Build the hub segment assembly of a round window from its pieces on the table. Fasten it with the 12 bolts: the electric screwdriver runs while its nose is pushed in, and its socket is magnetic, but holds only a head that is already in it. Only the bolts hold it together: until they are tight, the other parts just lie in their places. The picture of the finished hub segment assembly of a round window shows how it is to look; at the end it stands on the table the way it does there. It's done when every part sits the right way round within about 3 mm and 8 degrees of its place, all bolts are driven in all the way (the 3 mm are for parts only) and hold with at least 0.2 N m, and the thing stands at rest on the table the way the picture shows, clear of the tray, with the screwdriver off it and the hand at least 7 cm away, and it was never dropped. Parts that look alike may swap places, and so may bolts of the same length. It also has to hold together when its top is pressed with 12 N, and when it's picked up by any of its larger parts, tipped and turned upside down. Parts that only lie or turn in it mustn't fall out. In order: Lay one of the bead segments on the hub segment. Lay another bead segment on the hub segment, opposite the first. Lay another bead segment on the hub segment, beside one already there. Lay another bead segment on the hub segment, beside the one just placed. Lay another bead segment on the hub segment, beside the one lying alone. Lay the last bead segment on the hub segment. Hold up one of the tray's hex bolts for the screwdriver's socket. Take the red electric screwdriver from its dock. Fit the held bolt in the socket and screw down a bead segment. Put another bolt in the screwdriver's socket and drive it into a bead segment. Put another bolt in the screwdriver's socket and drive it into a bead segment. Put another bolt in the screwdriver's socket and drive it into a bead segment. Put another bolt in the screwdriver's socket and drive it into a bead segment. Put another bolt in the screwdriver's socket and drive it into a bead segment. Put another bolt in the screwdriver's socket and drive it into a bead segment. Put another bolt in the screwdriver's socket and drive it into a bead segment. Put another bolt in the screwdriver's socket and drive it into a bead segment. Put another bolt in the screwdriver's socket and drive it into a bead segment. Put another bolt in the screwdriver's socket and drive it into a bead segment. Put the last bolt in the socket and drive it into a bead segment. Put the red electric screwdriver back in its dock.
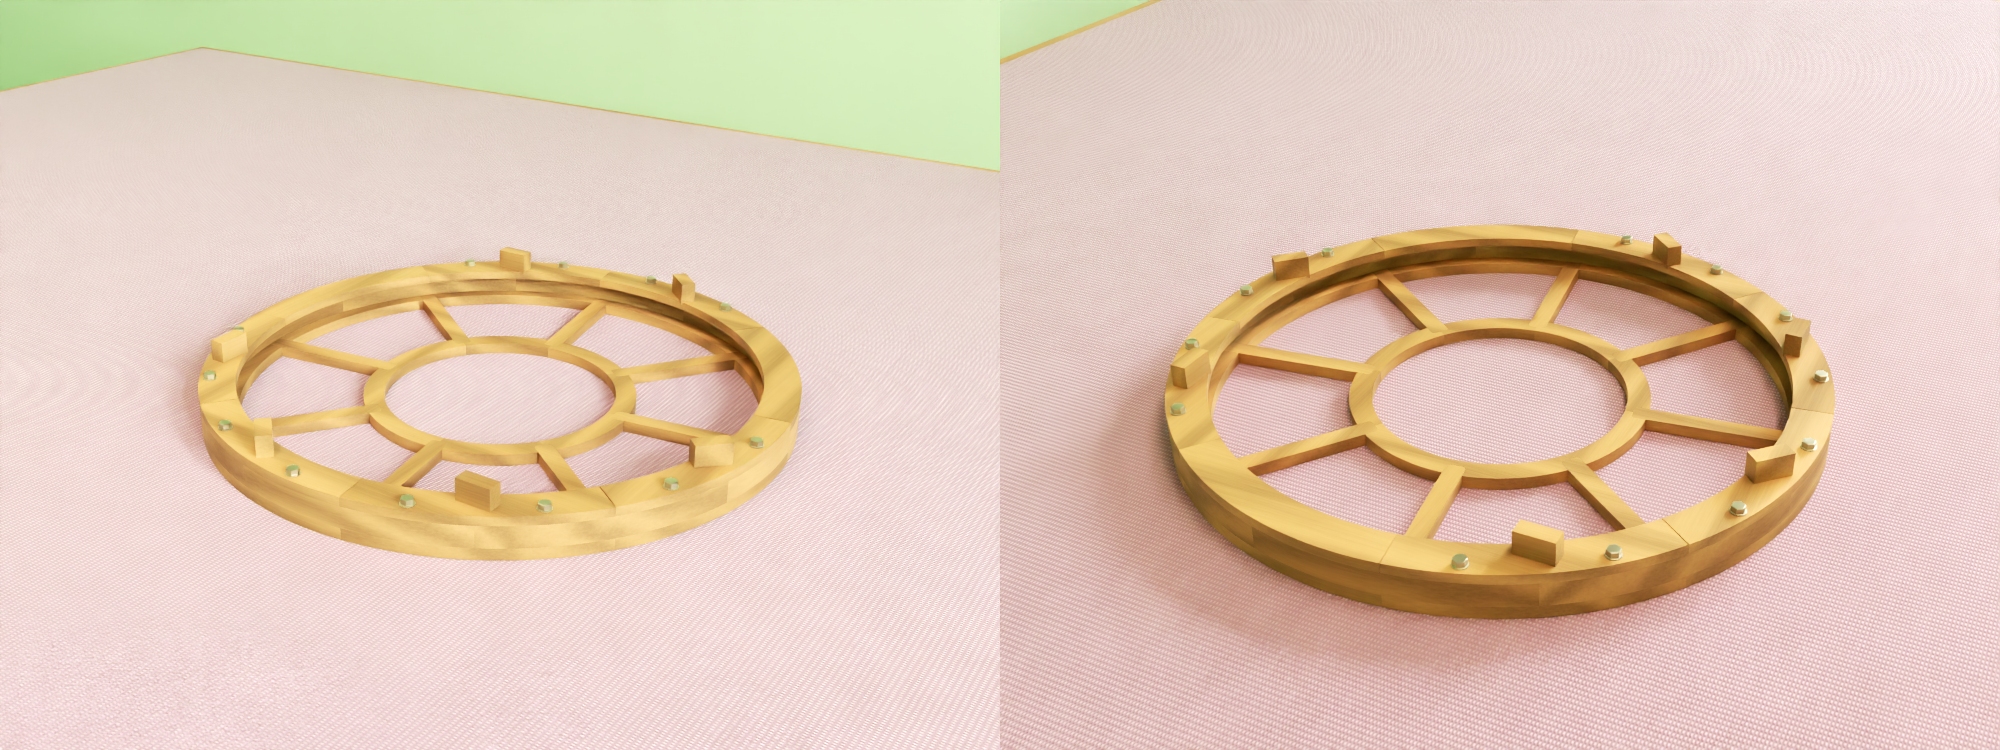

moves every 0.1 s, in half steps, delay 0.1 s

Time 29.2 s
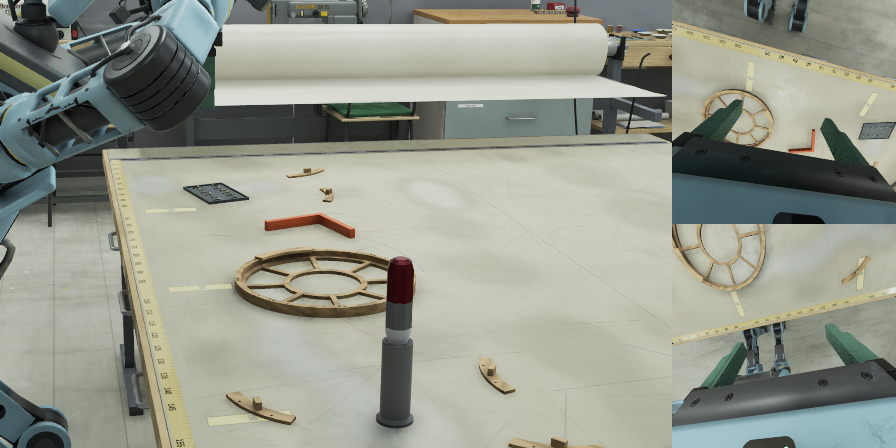C516 R452567637500600500524500403110e447548570 L430579714500600501476499597110e421560781

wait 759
R500502500 L500502500
hold
Re498492496
hold
Re496484492 Le496488506
R500504500e496482490 Le494488508
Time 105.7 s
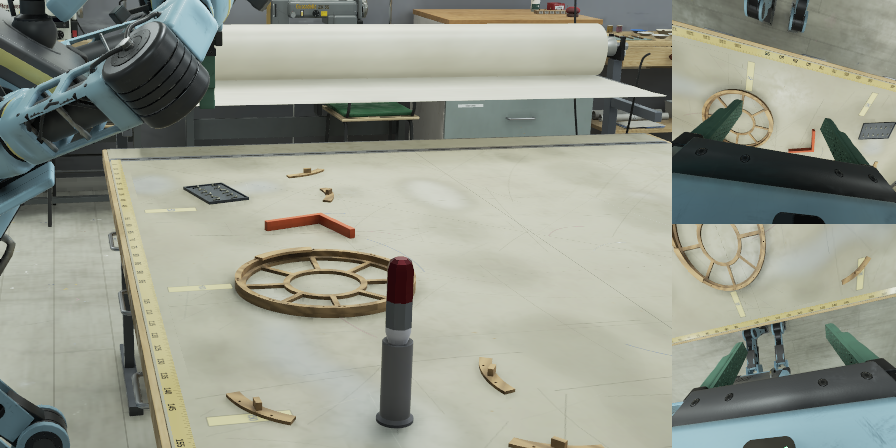C516 R452566637500600500524500403110e447547569 L430579714500600501476499597110e421559782

Re495478488 L500500500e492482508
Re496480490 Le492486508
Re494478490 Le492484508
Re492474490 Le490480508
Re492474490 Le488482507
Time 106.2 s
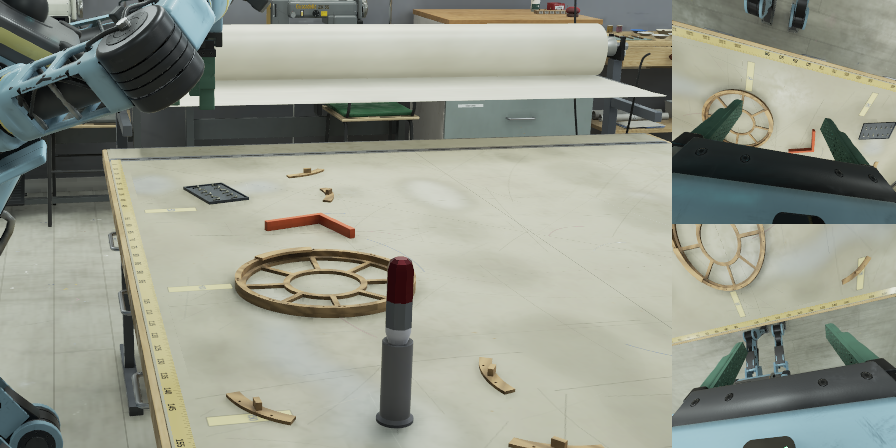C516 R452567637500600500524500403110e446542567 L430579714500600501476499597110e419555783

Re492472490 L500502500e488480507
Re490472492 Le486478505
Re490472492 Le486478505
Re490472492 L500500500e484478503
Re490474494 L500498500e484478503
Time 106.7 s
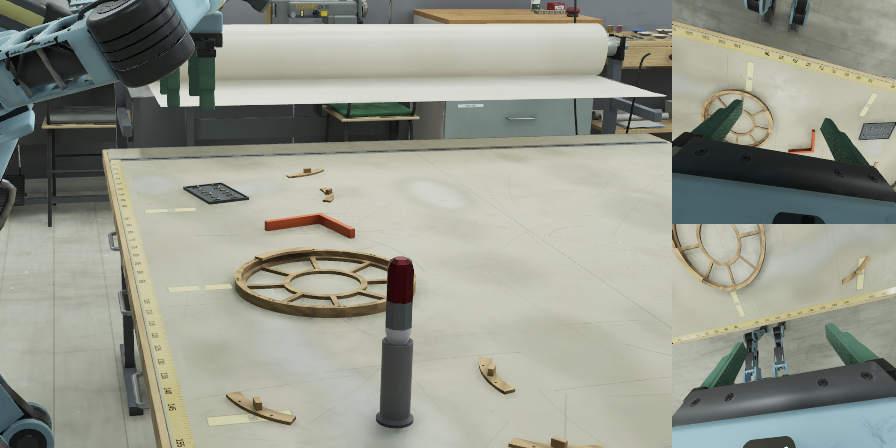C516 R452567637500600500524500403110e443534564 L430579714500600501476499597110e415549785

Re490476496 Le486480503
R500500500 L500500500e488484501
R500496500
L500496500e492488500
hold
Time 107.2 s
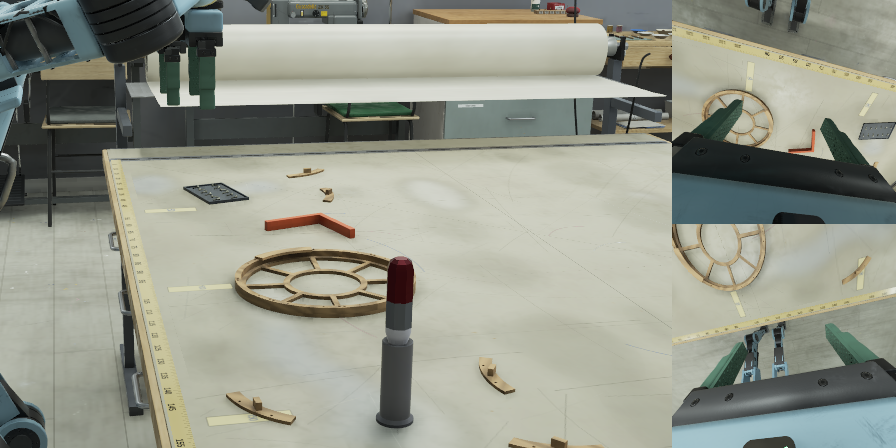C516 R453566637500600500524500403110e441528563 L430579714500600501476499597110e412544786

hold
hold
hold
hold
hold
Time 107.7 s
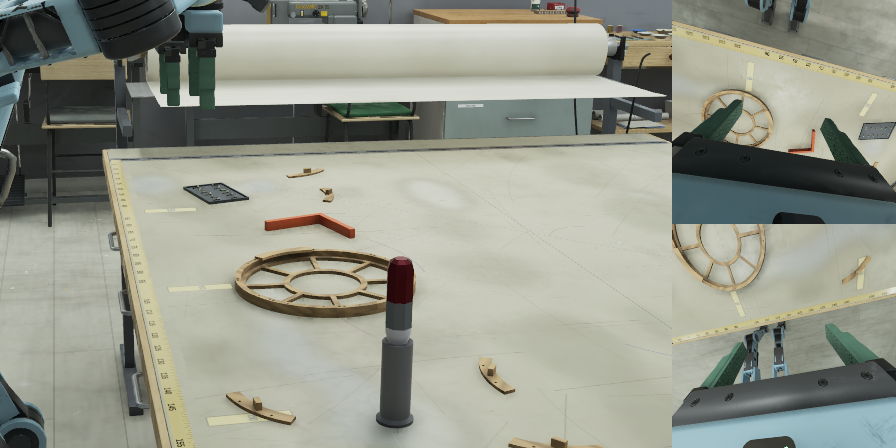C516 R452567637500600500524500403110e441527563 L430579714500600501476499597110e411544786

hold
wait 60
B501501500
B502504500
B505509500
B508513500
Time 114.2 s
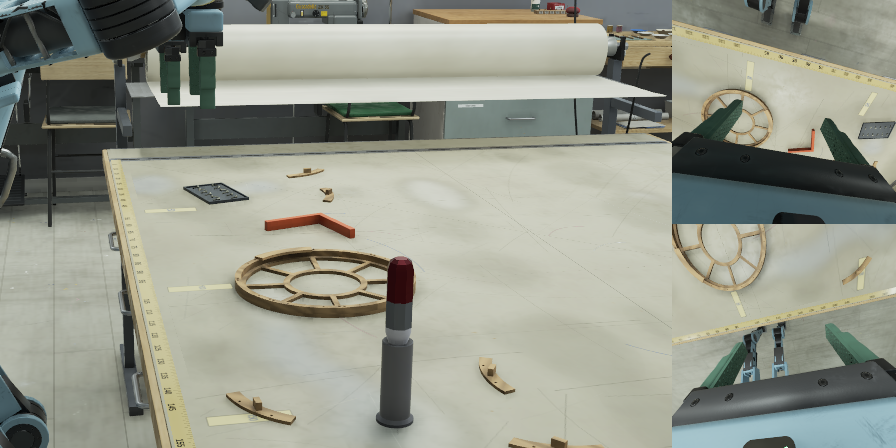C516 R453567638500600500524500403110e441527564 L430579715500600501476499597110e412543786

B511518500
B513522500
B515526500
B517529500
B519532500
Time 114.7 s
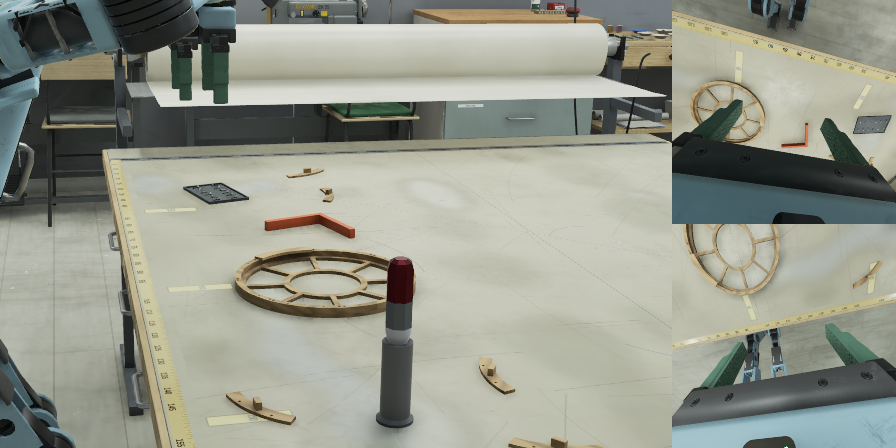C516 R457567651500600500524500403110e444527575 L434579727500600501476499597110e415543798

B521534500
B522535500
B522537500
B523538500
B523538500
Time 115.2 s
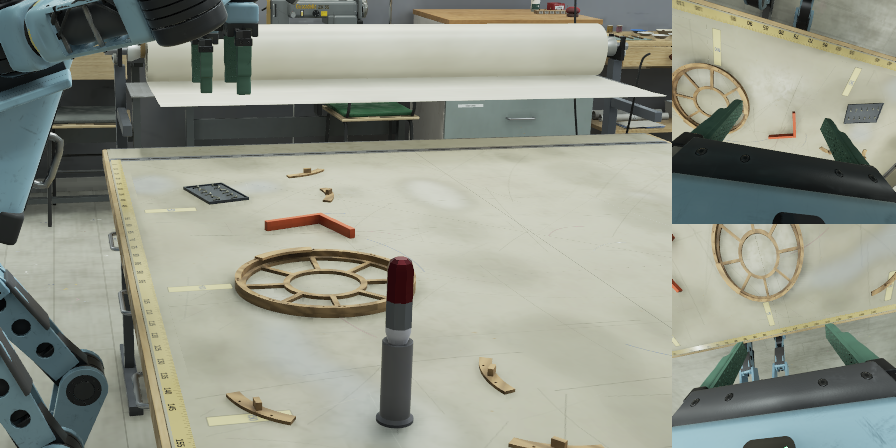C516 R463567672500600500524500403110e451527595 L441579748500600501476499597110e421543818

B523538501
B522537501
B521535500
B520533500
B519531500
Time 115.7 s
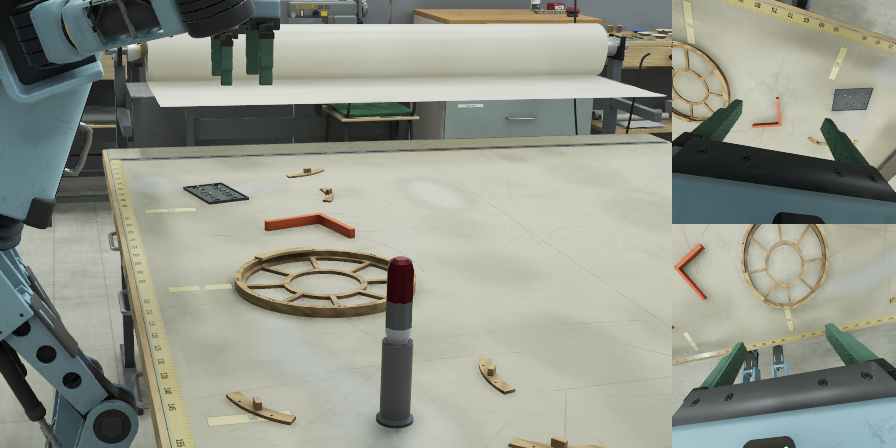C516 R470567694500600500524500403110e458527618 L448579771500600501476499597110e428544841

B517528500
B514525500
B512521500
B510516500
B507512500
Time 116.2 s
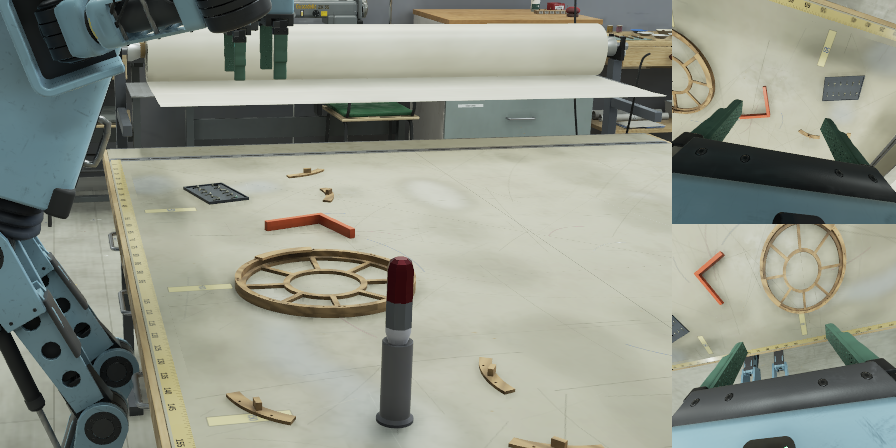C516 R475566710500600500524500403110e463527634 L452579786500600501476499597110e433544857

B505507500
hold
hold
hold
hold
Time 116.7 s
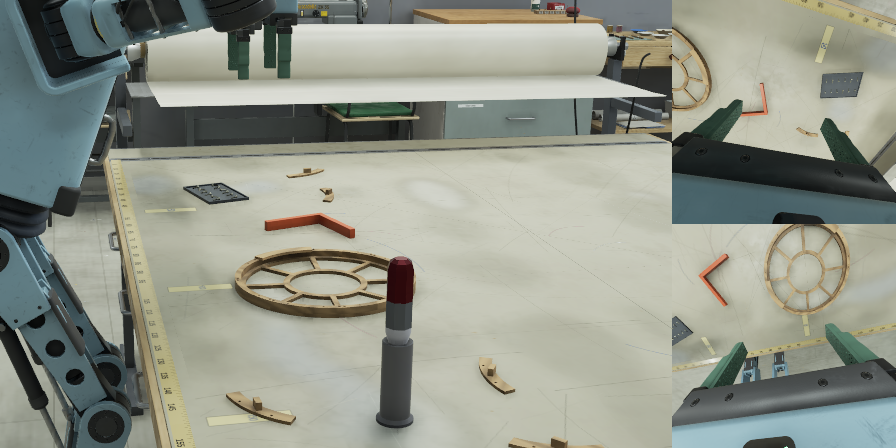C516 R476567712500600500524500403110e464527638 L453579788500600501476499597110e434544861

hold
hold
hold
hold
hold
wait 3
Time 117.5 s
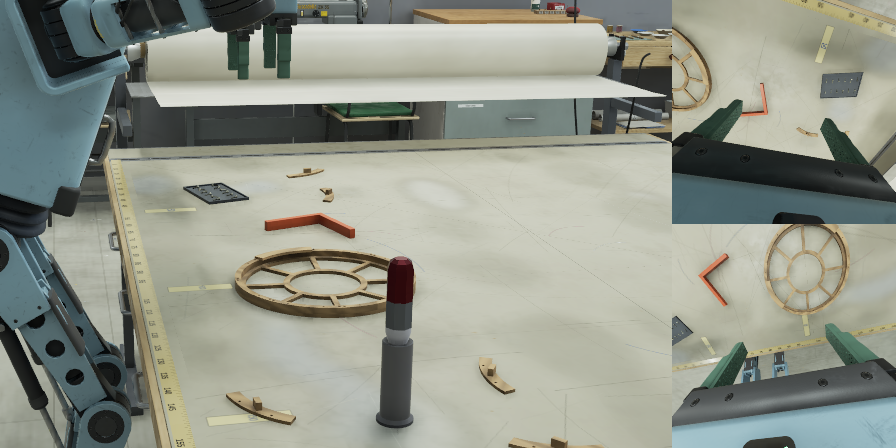C516 R476567712500600500524500403110e464527638 L453579788500600501476499597110e434543860

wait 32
R500500498500500500460 L500500502500500500460
R501506488500502500460 L504504510500494500460e492490510
R501514474500506500460 L505510520500486500460e481480521
R500524448500512500460 L510522538500474500460
R499534426500518500460 L516530555500462500460
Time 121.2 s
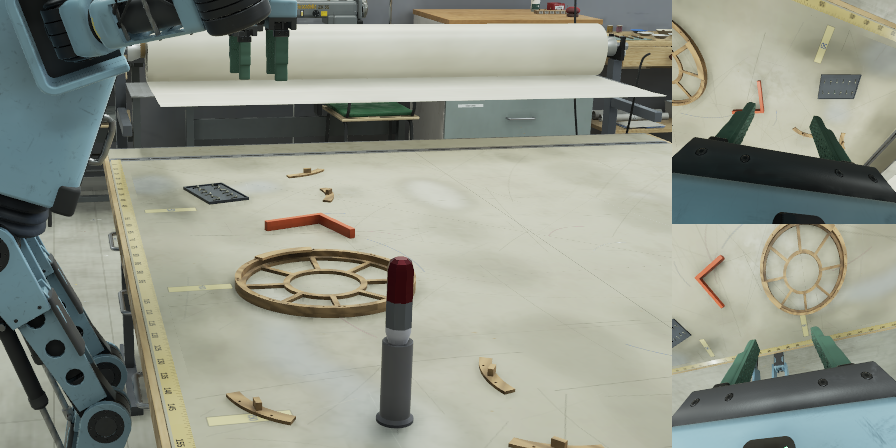C516 R476568708500600500521500402065e463528635 L454580792500600501469499595070e433542863

R500542412500522500464 L521536569500450500460
R502542408500524500500 L523538575500444500500
R504544406500526500500 L523540575500440500500
R504546406498528500500 L521538573500438500500e454512536
R504544406498528500500 L521538573502436500500
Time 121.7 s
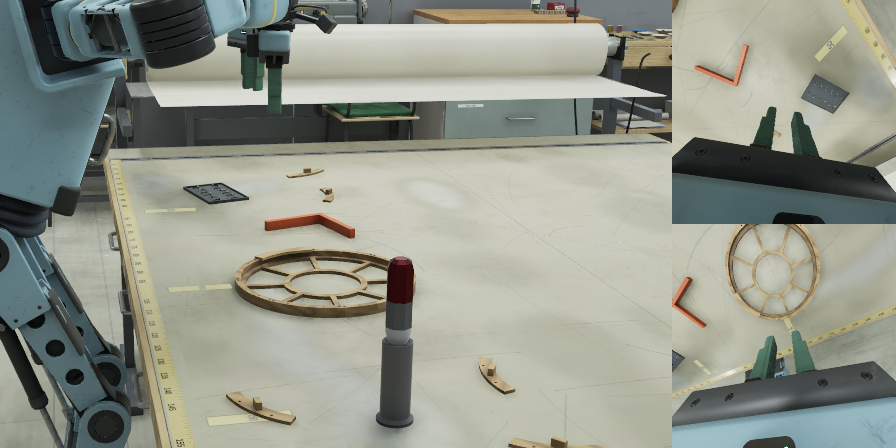C516 R477580684500600500499500400022e445538617 L460590810499600500428499569023e421547874

R504542408500528500500 L523538571502436500500
R502542408500530500500 L523540571500438500500
R500546408498532500500 L523538569500438498500
R500548408498532500500 L521536569500436498500
R500546410500532500500 L521534567500436500500
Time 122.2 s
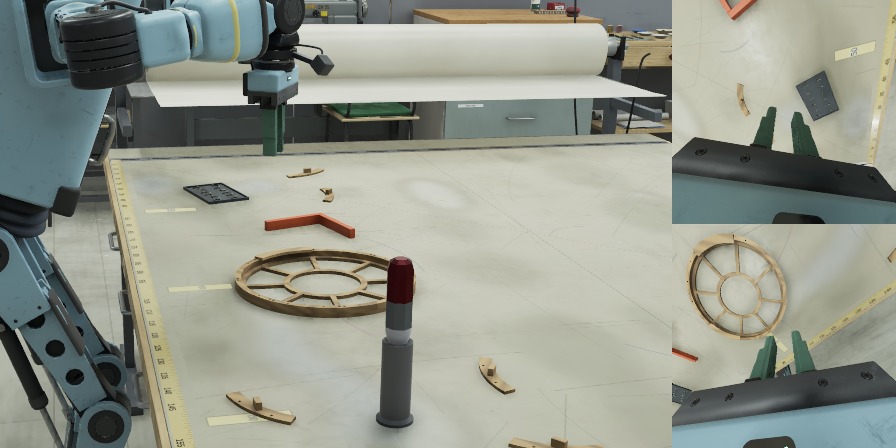C516 R477592660500600500472500404022e424545607 L466601829499600501401499517023e410551881

R498546410500532500500e436516487 L521534567500438500500
R498546410500532500500 L519532567502438500500e480506509
R498546408500532500500e450512494 L519532567502436500500
R502542404498532498500 L523526565500436498500
R498550404498532500500 L515544563500438502500
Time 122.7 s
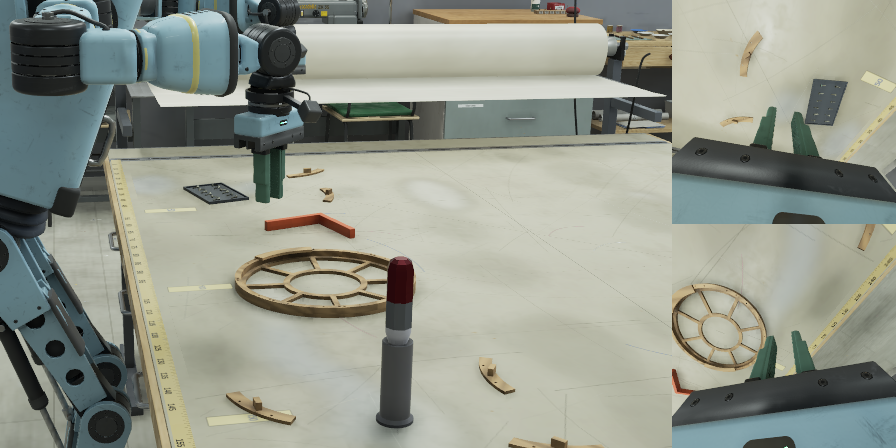C516 R477605635499600500445500417022e407547603 L471610848499600501409499458023e404553884

R500540406500532498500 L521530565502438498500
R498544406500532500500e480506499 L521538567500436500500
R500544406498532500500 L523538569500436500500
R502542408498530500500 L523538571502438500500
R500544408500528500500 L525540573502438498500
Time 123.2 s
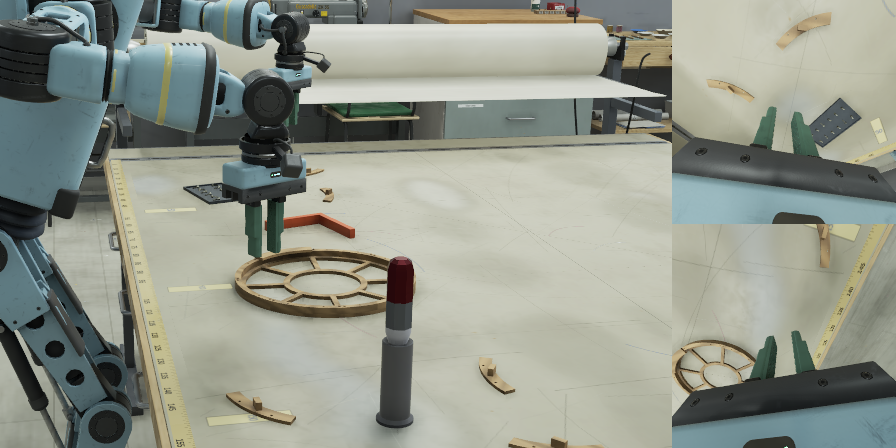C516 R477616609500600500422500437022e401548603 L476619865498600500448499415023e403558885

R502544408500528500500 L525538573500438498500
R502544406498528498500e518508501 L523540573500438500500
R502546406498526498500 L523544571502442500500e523514481
R502548410500524500500e536506504 L521550569502446500500
R501552418500522500500 L521548561502454498500e529514475
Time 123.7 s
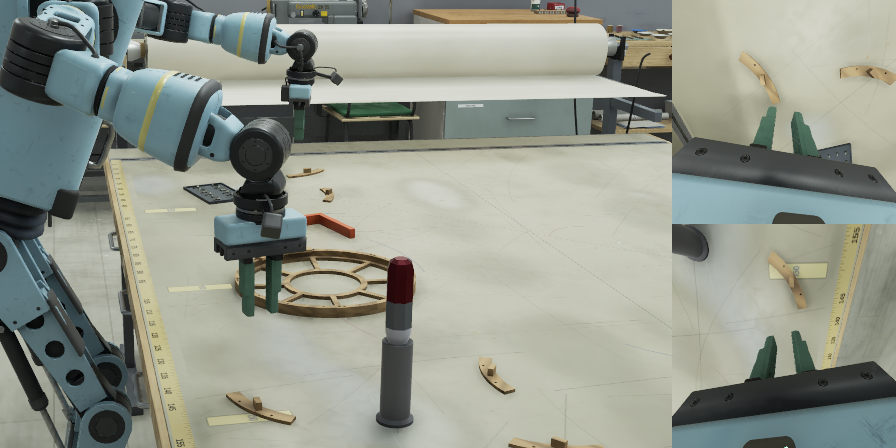C516 R477628584500600501409500458022e405549603 L483630885498600500502500400023e407563882

R497566430498518502500 L508564546500462500500
R502552450498512498500 L515538535502476496500
R497554470 L499552518
R501538486 L502532506
R500524496 L500520502500500500500
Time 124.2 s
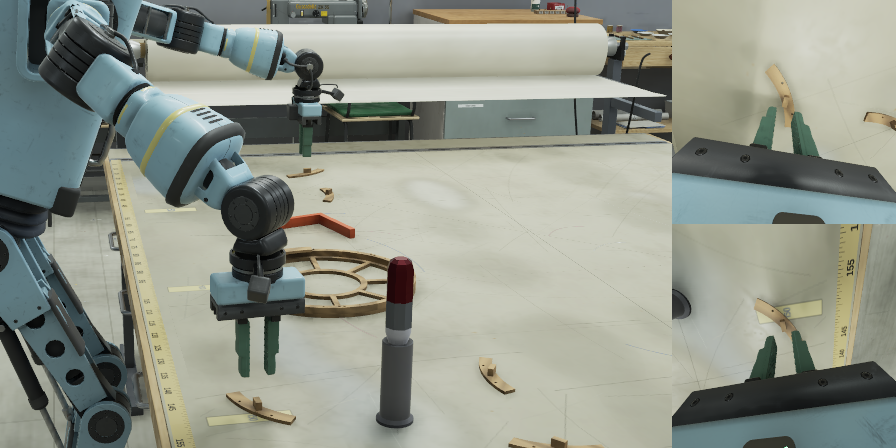C516 R477643570500600500405500469022e419550605 L485643895499600500526501403023e414568876

L500512500
R500502500
hold
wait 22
R500502500 L502502500
R500510498 L504510498
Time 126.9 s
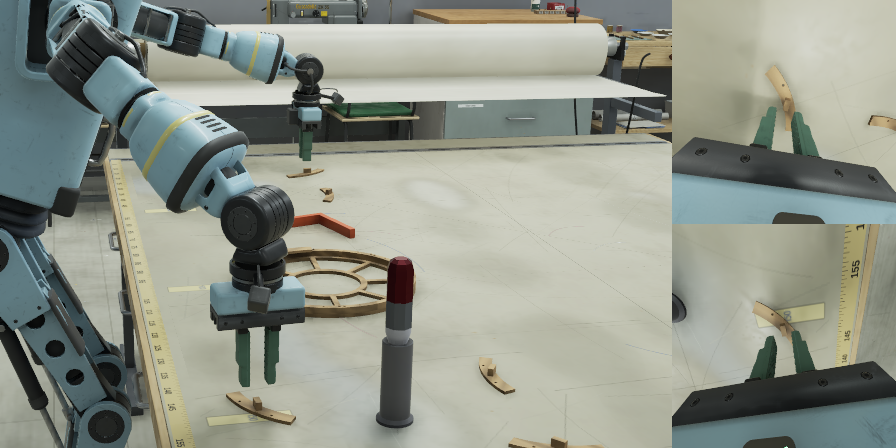C516 R477645570500600500405500469022e421550606 L485645895499600500526500403023e415569875

R500520498 L504518498
R500530496 L504528498
R502534496 L506534498
R502528498 L502528498
R500518500 L500518500
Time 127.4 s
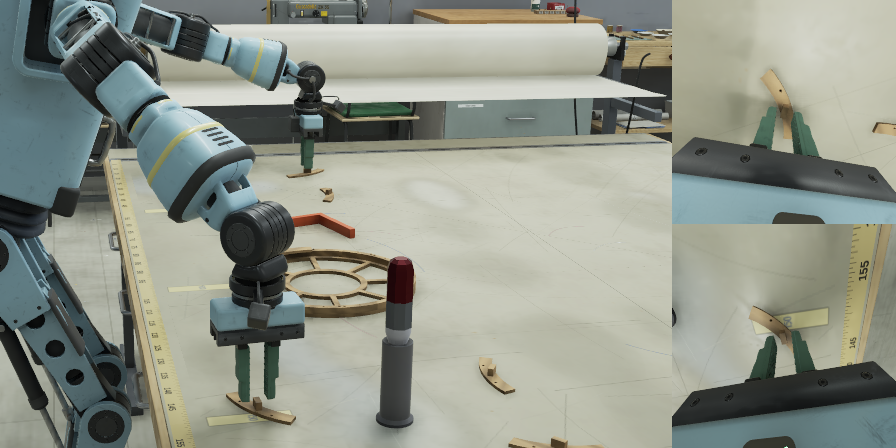C516 R477651569500600500405500469022e427552608 L486651894499600500526500403023e418572872

R498508500
L500502500
hold
R500500500500500500478 L500500500500500500477
L500500500
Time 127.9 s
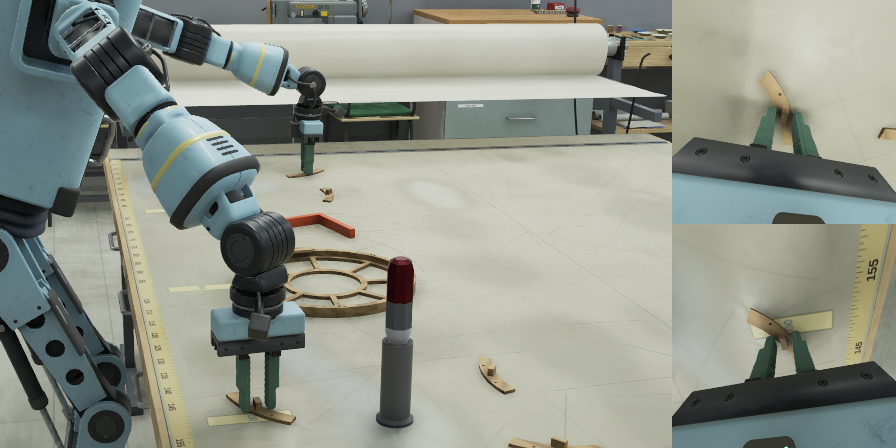C516 R477653569500600500405500469022e428553609 L486653894499600500526500403023e418573871

hold
hold
hold
hold
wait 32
R500496500 L500498500
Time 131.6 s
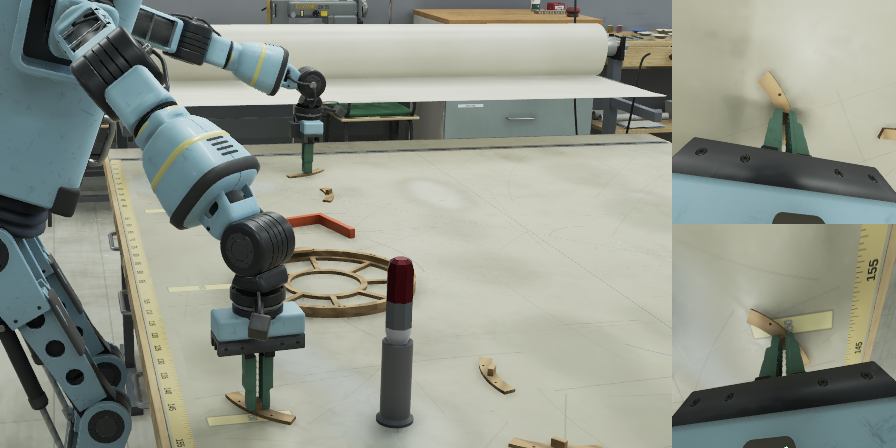C516 R477653569500600500405500469006e428553609 L486653894499600500526500403007e418573871

R500482500 L500490500
R502464508500502500500 L500480500
R499442524 L502472500
R496436544500504500500e433474481 L502466500
R493446568500506500500 L500456498e489478516
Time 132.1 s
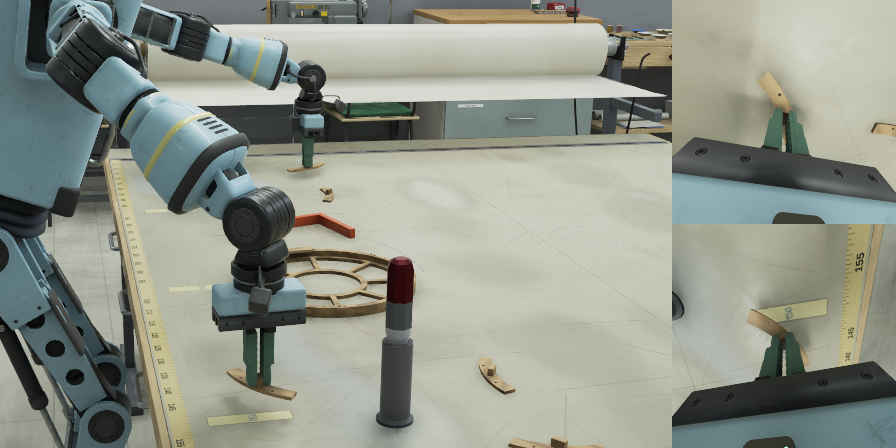C516 R477644573500600500405500470006e421550606 L487649894499600500526500403007e417571872

R492464588500506500500e444480490 L500448500
R488478598500506502500 L496454498e485482521
R490480604502508500500e468480497 L504440500
R486496603502508502500 L492466498e487490519
R492492606502508500500e488486499 L506442502
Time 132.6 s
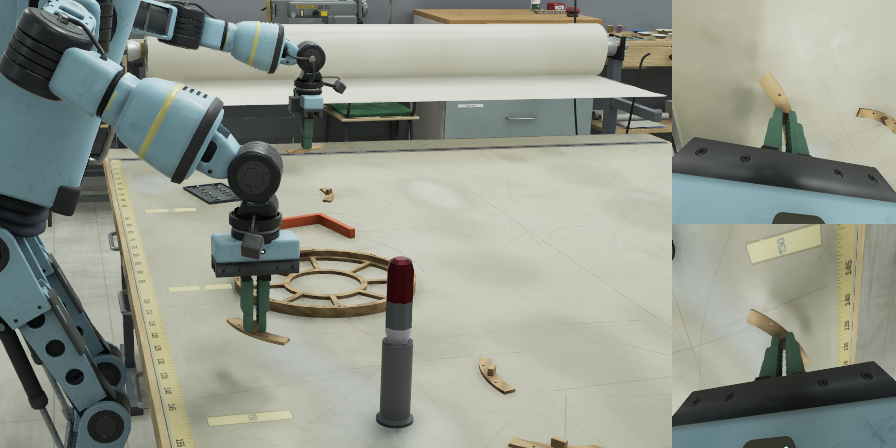C516 R474636597500600499403500476006e406546603 L487635894499600500526501403007e414565876

R486506603502508502500 L494472500
R492498604502508500500 L504464502
R490502602502508500500 L498480502
R490502604502508500500 L500484500
R490502606502508500500 L498488500
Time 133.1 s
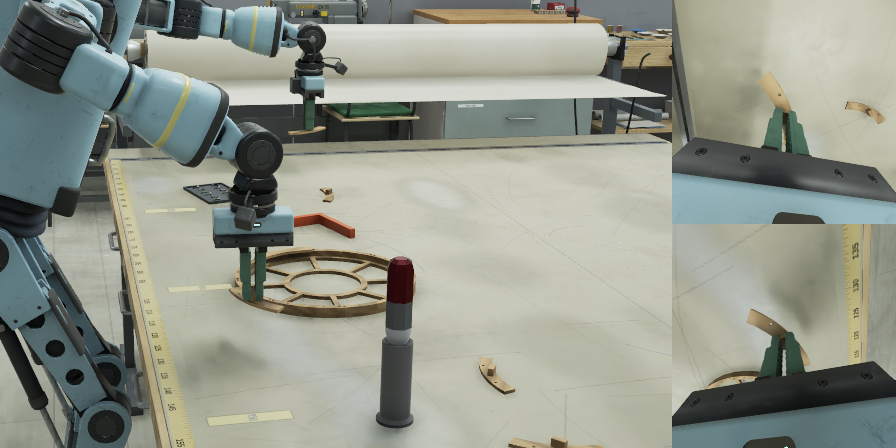C516 R472636624500600500401500484006e406544603 L487626895499600500526500403007e413560878

R492500606500508500500 L500492498
R492500604500508500500 L500496500
R492500604502508500500
R494500602502508500500 L500500500
R494504598500508502500
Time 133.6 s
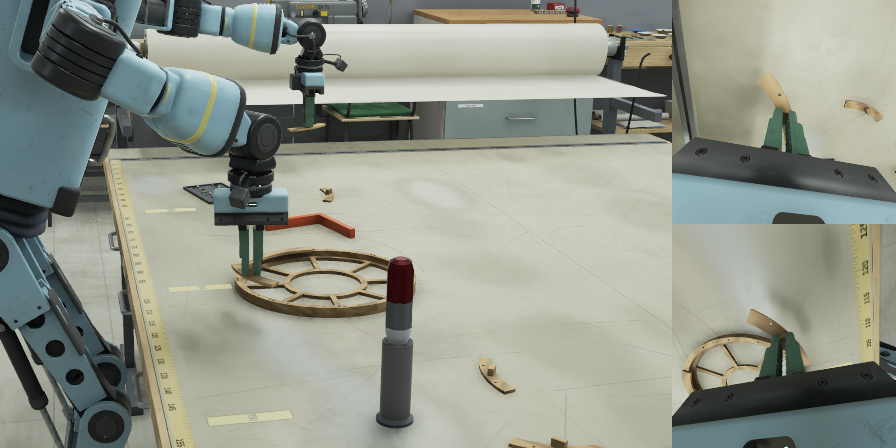C516 R469636652500600500400500491006e416546605 L487625895499600500526500403007e413560879

R494518588500506502500
R495532570502504500500
R494542544e549518522
R495542522
R500530508
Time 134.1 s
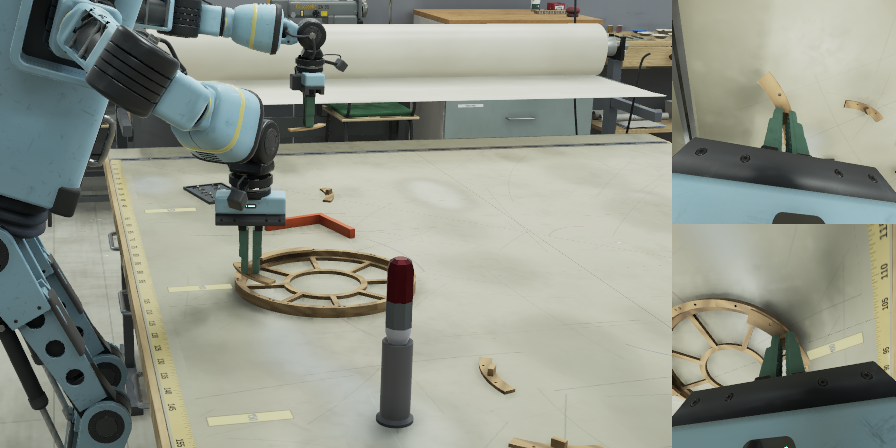C516 R468643671500600501400500495006e433552610 L487625894499600500526500403007e413560879

R498520502
R500510500
hold
hold
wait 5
R500500500498500500500
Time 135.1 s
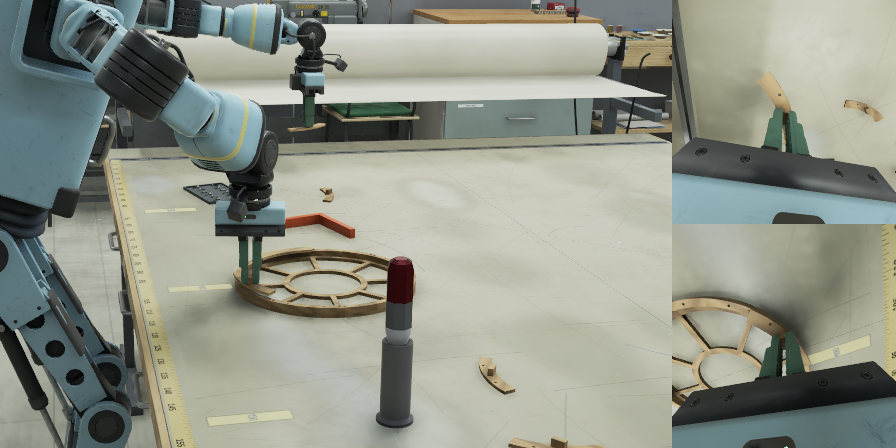C516 R468647671500600501400500495006e435554612 L487625894499600500526500403007e412560879

hold
hold
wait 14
R500502500
R498506502500502500500
R498508504
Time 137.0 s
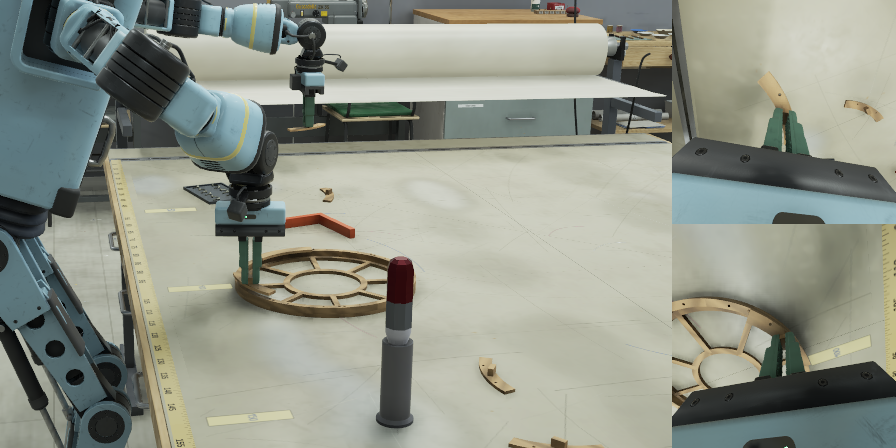C516 R468647671500600500400500495006e436554612 L487625894499600500526500403007e412560879

R500508502
R502506502
R504504502
R504502502
R504500502
